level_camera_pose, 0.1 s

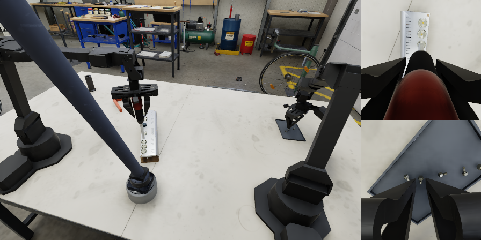R 523 540 669, 2 100 -2, 79 0 62, 11. L -145 383 539, 2 100 0, -99 2 -15, 35. Camera 571, 0 60 80, 100 -1 0
R631635417502600498579500562011 L464596385502600500401502485035

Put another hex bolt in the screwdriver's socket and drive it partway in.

R631635417502600498579499562011 L464596385502600500401501485024
